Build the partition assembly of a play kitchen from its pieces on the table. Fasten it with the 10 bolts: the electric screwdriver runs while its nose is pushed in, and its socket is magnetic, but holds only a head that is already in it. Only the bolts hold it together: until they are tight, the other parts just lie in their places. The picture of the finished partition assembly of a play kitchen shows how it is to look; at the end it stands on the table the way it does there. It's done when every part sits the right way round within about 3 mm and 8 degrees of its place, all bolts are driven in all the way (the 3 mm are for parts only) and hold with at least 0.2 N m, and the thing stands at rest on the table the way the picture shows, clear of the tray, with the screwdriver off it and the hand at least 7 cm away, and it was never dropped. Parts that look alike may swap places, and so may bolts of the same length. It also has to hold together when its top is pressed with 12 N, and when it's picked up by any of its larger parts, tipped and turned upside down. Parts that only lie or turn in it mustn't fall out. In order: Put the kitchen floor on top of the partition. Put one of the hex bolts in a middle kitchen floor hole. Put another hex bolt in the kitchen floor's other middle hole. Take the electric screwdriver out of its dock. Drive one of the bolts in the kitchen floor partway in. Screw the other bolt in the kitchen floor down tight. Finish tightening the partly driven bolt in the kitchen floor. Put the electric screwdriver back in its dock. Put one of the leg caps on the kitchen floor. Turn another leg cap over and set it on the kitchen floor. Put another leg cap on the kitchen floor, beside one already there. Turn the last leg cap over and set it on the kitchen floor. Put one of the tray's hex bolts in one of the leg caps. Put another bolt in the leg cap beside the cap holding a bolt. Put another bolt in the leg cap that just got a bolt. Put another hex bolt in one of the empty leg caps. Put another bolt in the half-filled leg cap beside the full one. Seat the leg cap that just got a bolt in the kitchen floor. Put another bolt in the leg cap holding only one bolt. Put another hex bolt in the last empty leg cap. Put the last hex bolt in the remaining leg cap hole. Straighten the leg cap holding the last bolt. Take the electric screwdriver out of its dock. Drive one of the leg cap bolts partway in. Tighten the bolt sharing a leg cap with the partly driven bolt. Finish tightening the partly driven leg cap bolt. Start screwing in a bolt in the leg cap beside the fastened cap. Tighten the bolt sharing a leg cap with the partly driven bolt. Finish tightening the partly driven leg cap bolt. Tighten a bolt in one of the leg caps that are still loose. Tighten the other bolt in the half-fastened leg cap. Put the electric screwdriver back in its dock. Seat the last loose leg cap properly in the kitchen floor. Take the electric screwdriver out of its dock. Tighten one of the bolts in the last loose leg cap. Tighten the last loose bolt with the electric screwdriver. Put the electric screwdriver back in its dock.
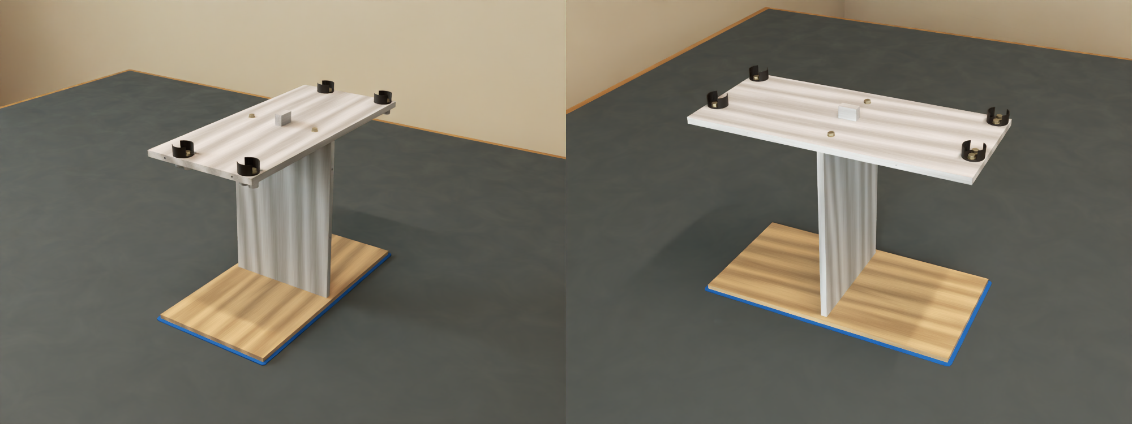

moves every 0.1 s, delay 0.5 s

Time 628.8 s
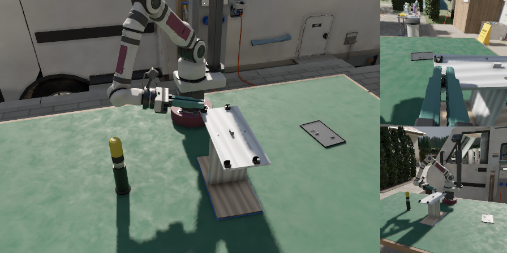C535 R511632463598517506506502400006

hold
hold
hold
hold
hold
hold
hold
hold
hold
hold
hold
hold
hold
hold
hold
hold
R500501499
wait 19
R500501500
R500502500
R500502500
R500502500
hold
hold
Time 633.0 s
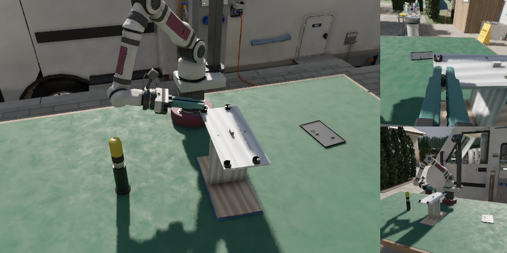C535 R511632462598517506506502400006

hold
hold
hold
hold
hold
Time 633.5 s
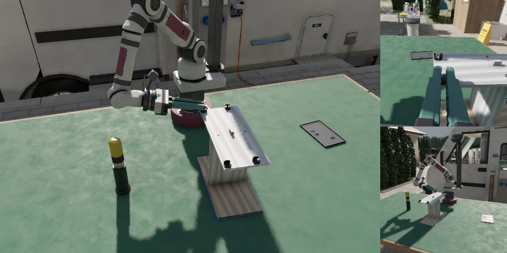C535 R511633462598517506506502400006

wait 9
R500500500500500500514
R500500500500500500504
hold
hold
hold
hold
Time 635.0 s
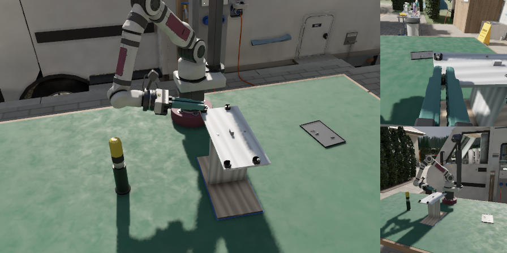C535 R511633462598517506506502400006

hold
hold
hold
hold
hold
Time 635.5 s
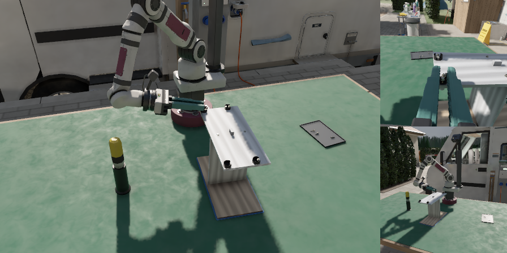C535 R511633462598517506506502400010

hold
hold
hold
hold
hold
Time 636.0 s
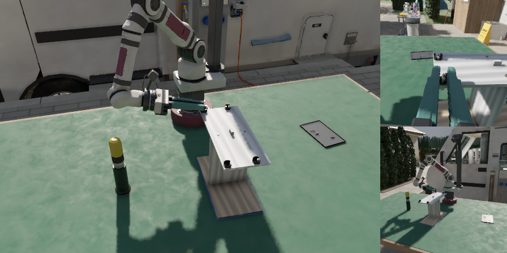C535 R511633462598517506506502400010

hold
hold
hold
hold
hold
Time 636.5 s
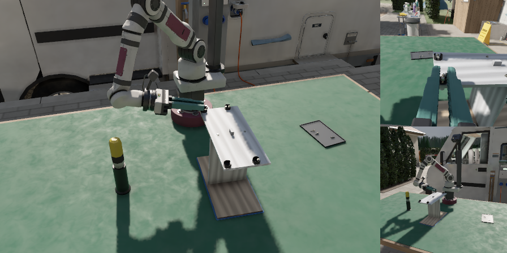C535 R511633462598517506506502400010

hold
hold
hold
hold
hold
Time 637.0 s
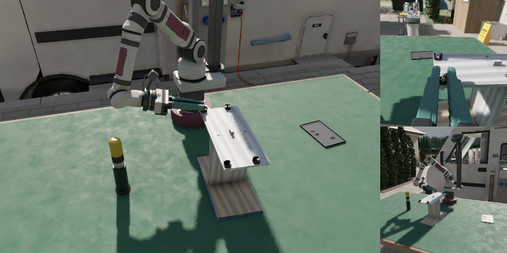C535 R511633462598517506506502400010

hold
hold
hold
hold
hold
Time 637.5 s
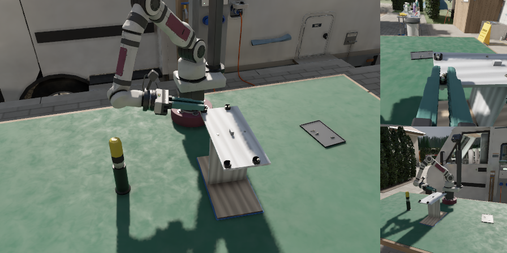C535 R511633462598517506506502400010

hold
hold
hold
hold
hold
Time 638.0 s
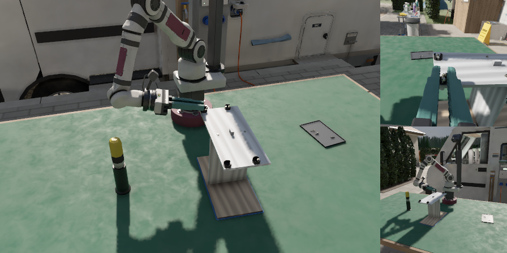C535 R511633462598517506506502400010

hold
hold
hold
R500498500
R499495500
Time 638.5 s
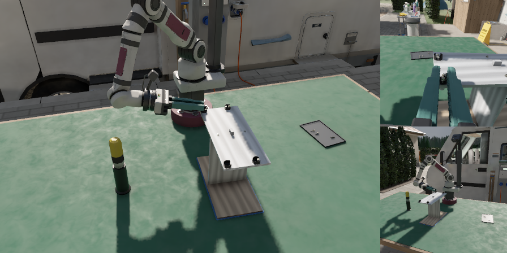C535 R511633462598517506506502400010

R497492500500499501500
R496489500500498502519
R496487500502494505500
R496487500504489509500
R496489500504484515500
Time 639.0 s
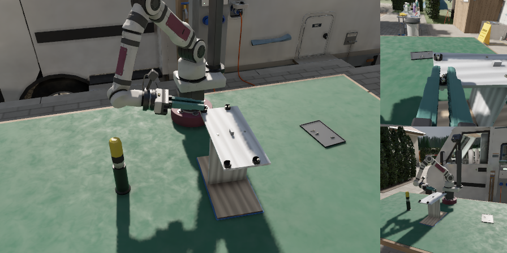C535 R511632462598517506506502400010

R497491499504482520500
R500493499502485524500
R501495500498490524500
R502499500493498521500
R503503500489505516500
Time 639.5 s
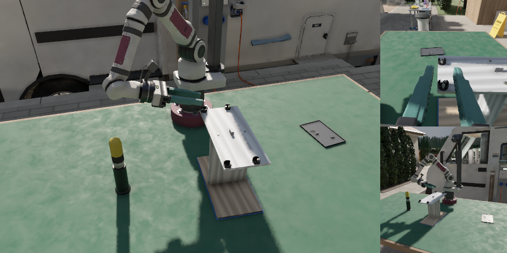C535 R508626462592531523521508403029

R504509501488508510500
R504514501489508505500
R504515501493506502500
R504514501497503500500
R503511501
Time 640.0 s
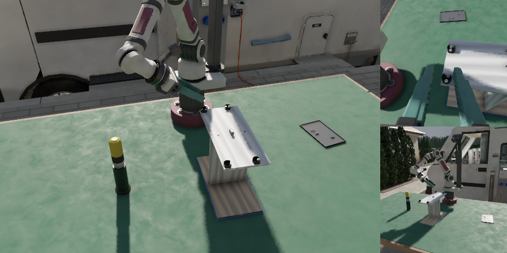C535 R509625462570566529528512405029

R502508501
R501504501
hold
hold
hold
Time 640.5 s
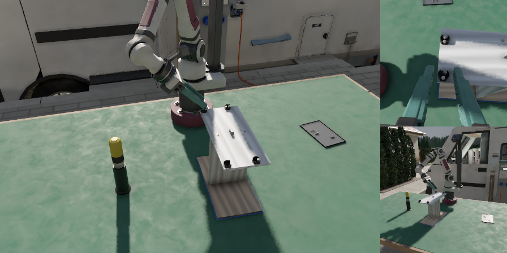C535 R511632463569571515519502402029

hold
hold
hold
hold
hold
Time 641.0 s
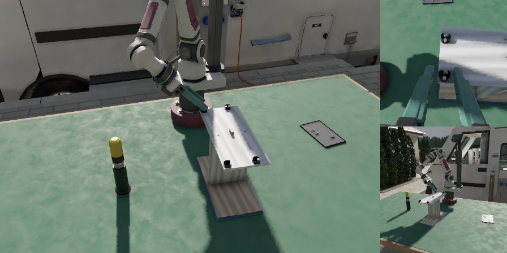C535 R511633463569571515519502402029

hold
hold
hold
hold
hold
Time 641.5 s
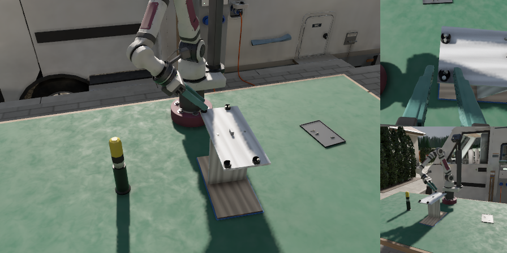C535 R511633463569571515519502402029

hold
hold
hold
hold
R501502500
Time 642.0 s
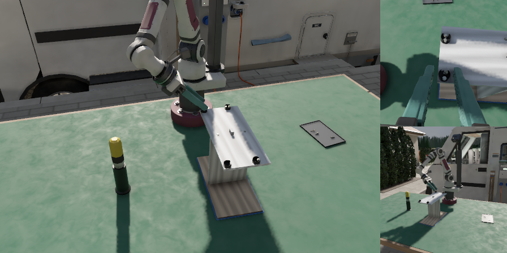C535 R511633463569571515519502402029

R503506500
R504509500
R502508500
R500505499
R500502499
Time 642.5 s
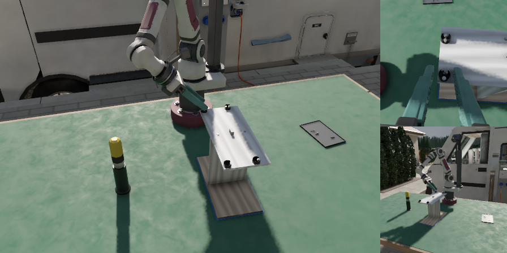C535 R511633463569571515519502402029

hold
hold
hold
hold
hold
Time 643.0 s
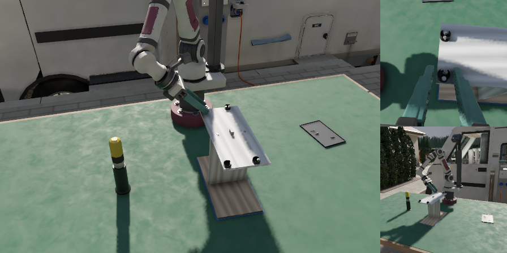C535 R512637463569571515519503402029

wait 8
R500500500499500500497
hold
hold
R500500500501500500497
hold
R500500500500500500497
hold
R500500500500500500497
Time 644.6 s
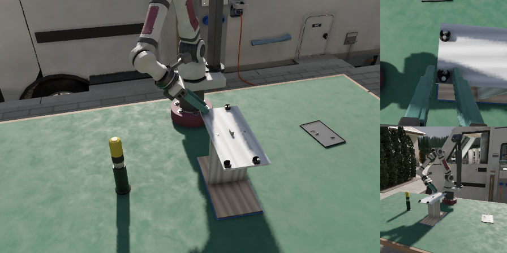C535 R512637463569571514519502402026

hold
hold
hold
hold
hold
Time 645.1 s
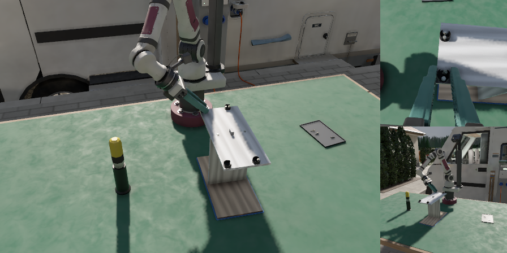C535 R512637463569571515519502402019

hold
hold
hold
hold
hold
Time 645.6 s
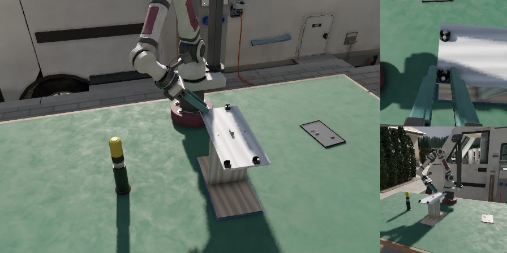C535 R512637463569571515519502402019

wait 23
R500500500500504500500
R500500500500510500500
R500500500500513500500
R500500499500513500500
R500500499501509500500
hold
R500500500500497500500
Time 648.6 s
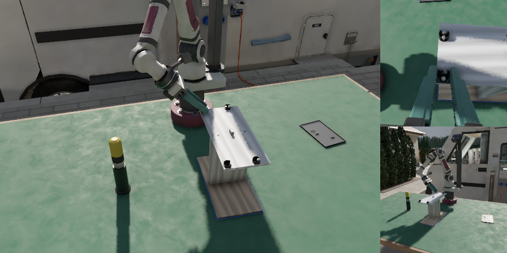C535 R512637463569571512515502401019

R500500501500491500500
R500500501500487500500
R500500501500486500500
R500500501500490500500
hold
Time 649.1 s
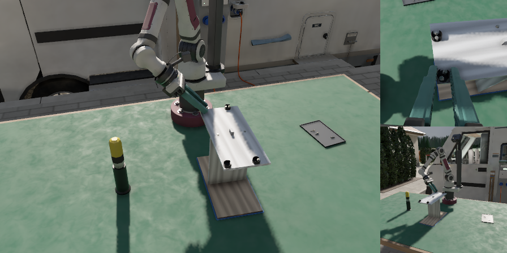C535 R512637463571571502499503400019

hold
hold
hold
hold
hold
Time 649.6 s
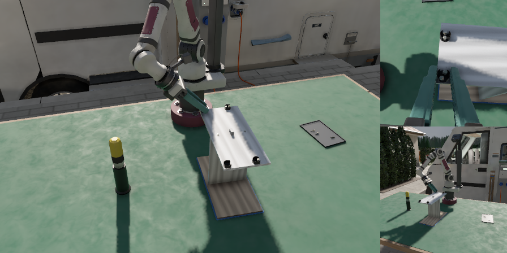C535 R512637463569571515519503402019

hold
hold
hold
hold
hold
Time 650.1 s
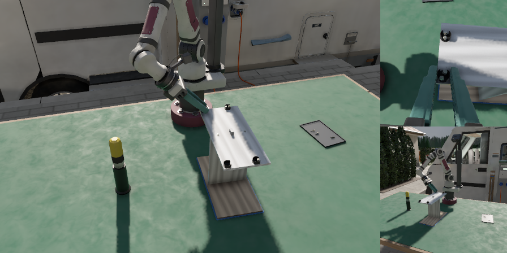C535 R512637463569571515519503402019

hold
hold
hold
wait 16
R500499501
R500498501
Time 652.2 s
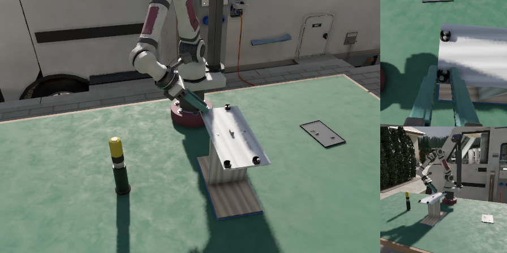C535 R512637463569571515519503402019

R500498500
R500498500
R500497500
R500497500
hold
R500499500
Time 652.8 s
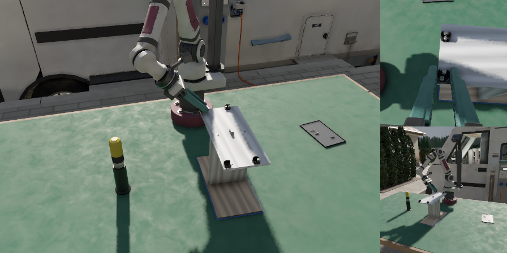C535 R512636463569571515519503402019

hold
hold
hold
hold
hold
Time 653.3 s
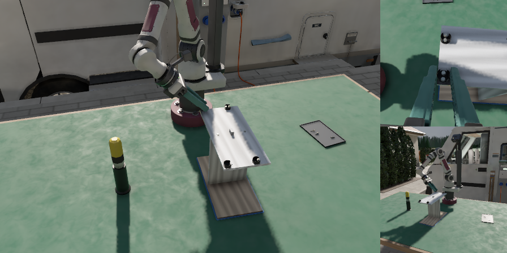C535 R512635463569571515519503402019

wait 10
R500500500499500501500
R500500499498499502500
hold
R500500500499500501500
hold
hold
hold
hold
hold
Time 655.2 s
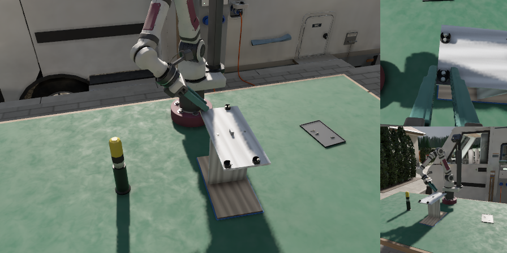C535 R512635463567573514520501402019

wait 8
R500500500501500500500
R500500499502500500500
hold
hold
hold
hold
hold
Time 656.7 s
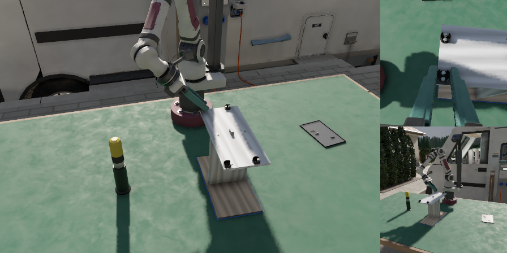C535 R512635463567573514519502402019

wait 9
R500501500
R500502500
R500503500
R500503500
R500502500
hold
hold
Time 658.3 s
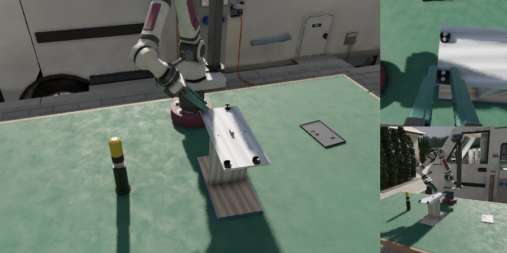C535 R512635463567573515519503402019

hold
hold
hold
hold
hold
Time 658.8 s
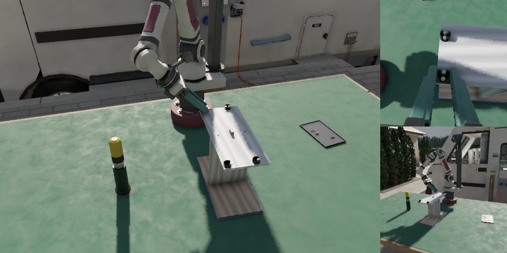C535 R512636463567573515519503402019

hold
hold
hold
hold
hold
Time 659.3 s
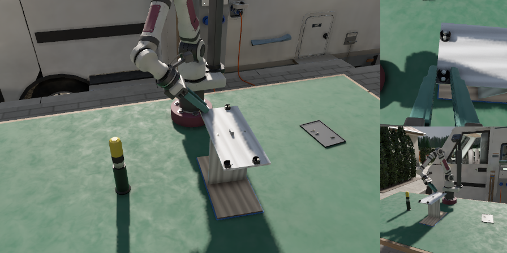C535 R512636463567573515519503402019

hold
hold
hold
R500501500
R500502500
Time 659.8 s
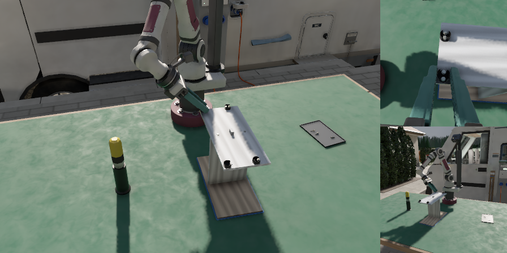C535 R512636463567573515519503402019

hold
hold
hold
hold
hold
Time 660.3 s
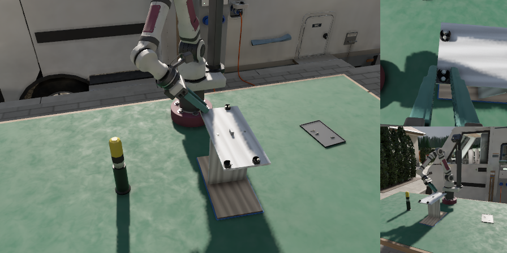C535 R512637463567573515519503402019

hold
hold
hold
hold
hold
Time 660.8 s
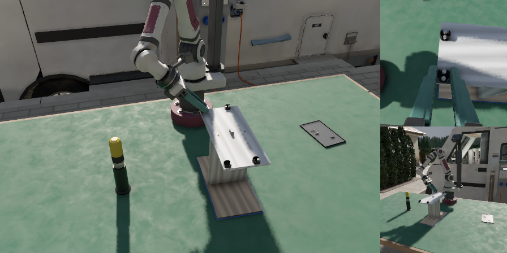C535 R512637463567573515519503402019

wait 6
R500501500500500500510
hold
hold
hold
hold
hold
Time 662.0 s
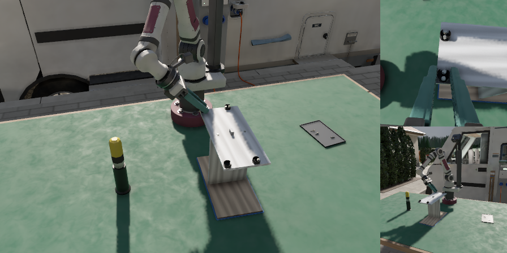C535 R512637463567572515519503402023

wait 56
R500498500
R499496500
R498493500
R498489500500498501500
R502487501499492502500
R509486503498486502482
R517489506496479503500
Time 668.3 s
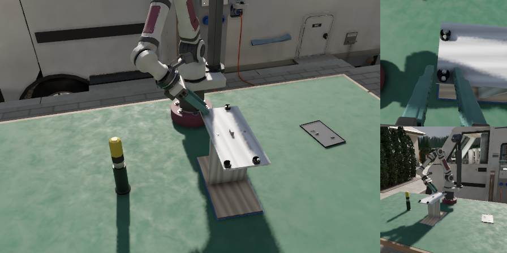C535 R512637463567573515519503402029

R525494509495473505500
R533498512494469505500
R538502515493467504500
R541505516493467503500
R543507517493468502500
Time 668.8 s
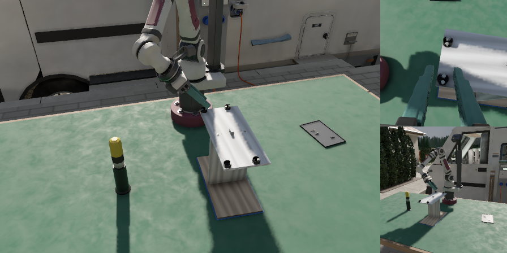C535 R514630464562575523534501406029

R545509516493468501500
R545510514493469500500
R546511514493469499500
R547512514492469499500
R547513514492470498500
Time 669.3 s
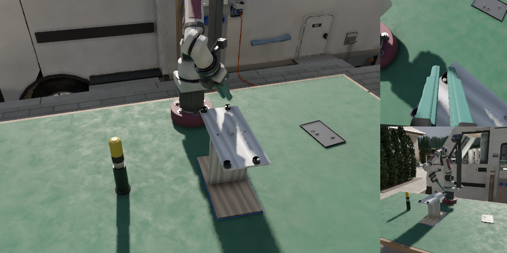C535 R531630470537583541577497436011

R547514514493471497500
R547516514494470497500
R547518514494470496500
R547518512494470495500
R547518510493470494500
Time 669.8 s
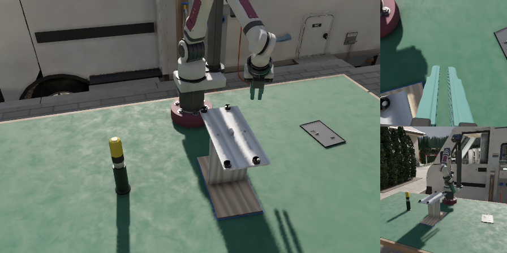C535 R556636478508590543600495492011

R547518509494470494500
R547519508494469494500
R548520506494469493500
R548522504495469492500
R548524503495468491500
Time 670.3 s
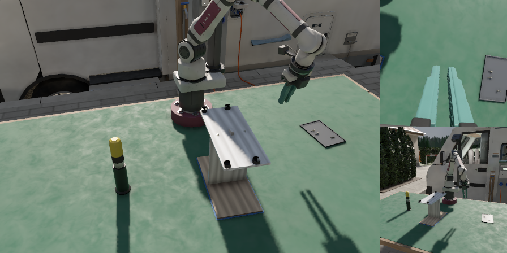C535 R584645487489595529585494552011

R548526502495467491500
R544530501496469491500
R538534500496471491500
R530537499497475491500
R522538499498481493500
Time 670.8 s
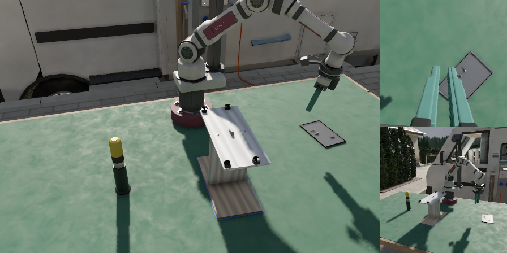C535 R606654490486598514547494588011

R513535499498488495500
R506528499499494496500
R501520499
R500513500
R500506500
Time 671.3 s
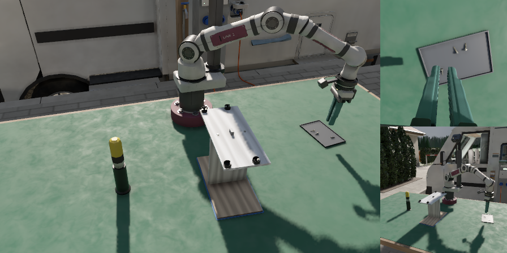C535 R628673492497600501489499599011

R500502500
hold
hold
hold
hold
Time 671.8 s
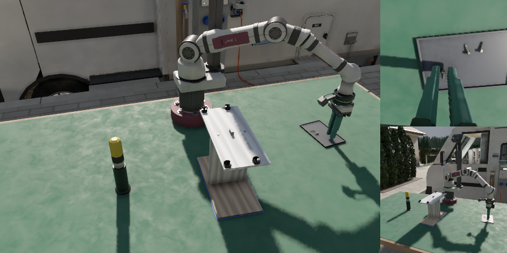C535 R630684492500600500481500598011

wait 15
R500502500500499500500
R499504500500498500500
R499505501500498500500
R499504501
R500503501
hold
hold
hold
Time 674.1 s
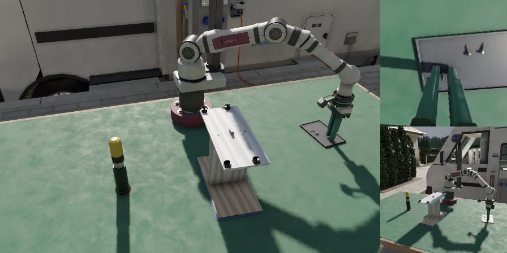C535 R630685492501600500480500598011

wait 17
R500500499
hold
hold
hold
hold
hold
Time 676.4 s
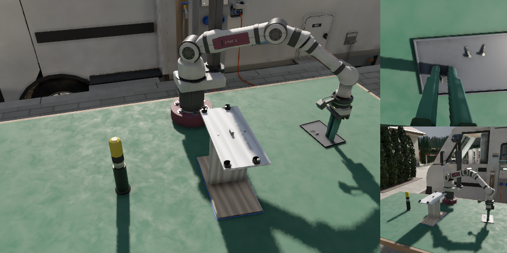C535 R630686492501600500479500598011

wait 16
R500500500500500500489
hold
hold
hold
hold
hold
hold
hold
hold
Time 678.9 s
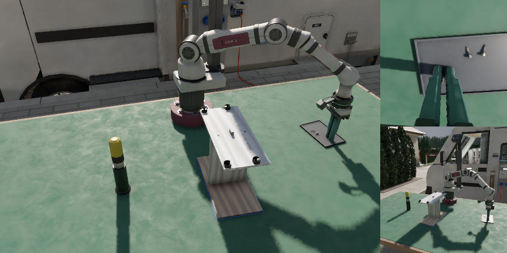C535 R630686492501600500479500598006

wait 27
R500499500
R500497500
R499493499
R497486497
R494480495
R488474490
R482469484499500500500
R476468480498498500500
R471468476496496500500
R468468474492493499500
